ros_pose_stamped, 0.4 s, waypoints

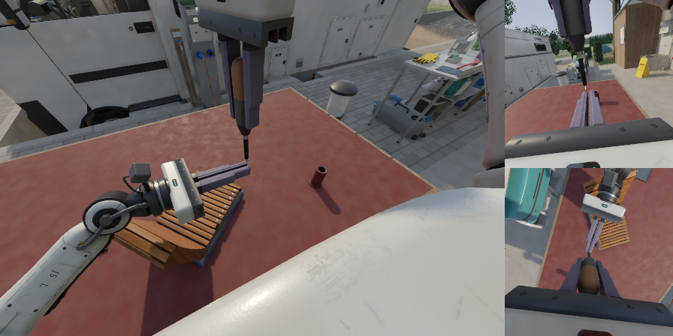R 389 -134 381, 0 0 -100, 96 27 0, 33. L 383 -124 240, 9 -98 -16, -100 -9 0, 4. Base. Head -25 50. Camera 140 -33 553, 58 -27 -77, -42 -91 0
right_pose: {position: {x: 0.3890, y: -0.1335, z: 0.3805}, orientation: {x: -0.606, y: -0.795, z: 0.003, w: 0.000}}
right_gripper: {position: 0.0330}
left_pose: {position: {x: 0.3833, y: -0.1235, z: 0.2403}, orientation: {x: 0.562, y: -0.513, z: 0.478, w: 0.438}}
left_gripper: {position: 0.0044}
base: {forward: 0.0000, left: 0.0000, turn_left: 0.000}
head: {pan: -0.438, tilt: 0.872}

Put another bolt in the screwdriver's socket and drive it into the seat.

right_pose: {position: {x: 0.3816, y: -0.0926, z: 0.3210}, orientation: {x: -0.677, y: -0.736, z: 0.001, w: -0.001}}
right_gripper: {position: 0.0000}
left_pose: {position: {x: 0.4244, y: -0.0521, z: 0.2403}, orientation: {x: 0.699, y: -0.441, z: 0.339, w: 0.449}}
left_gripper: {position: 0.0072}
base: {forward: -0.0002, left: 0.0000, turn_left: 0.000}
